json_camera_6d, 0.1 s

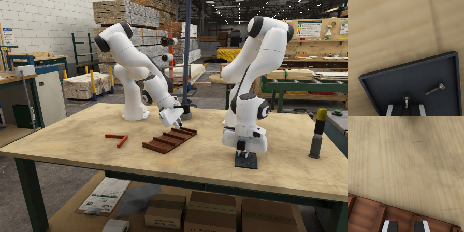R 26 47 1204, 52 84 13, -36 36 -86, 18. L 324 181 1102, 2 95 31, 85 15 -50, 10. Camera 538, -2 -95 -31
{"right": {"position": [0.026, 0.047, 1.204], "rotation": [0.774, -0.400, -0.490, -0.360, 0.357, -0.862], "gripper": 0.018}, "left": {"position": [0.324, 0.181, 1.102], "rotation": [0.524, -0.276, 0.806, 0.851, 0.146, -0.504], "gripper": 0.010}}

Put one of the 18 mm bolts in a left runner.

{"right": {"position": [0.054, 0.031, 1.188], "rotation": [0.674, -0.588, -0.447, -0.299, 0.336, -0.893], "gripper": 0.018}, "left": {"position": [0.324, 0.181, 1.103], "rotation": [0.524, -0.276, 0.806, 0.852, 0.147, -0.503], "gripper": 0.010}}
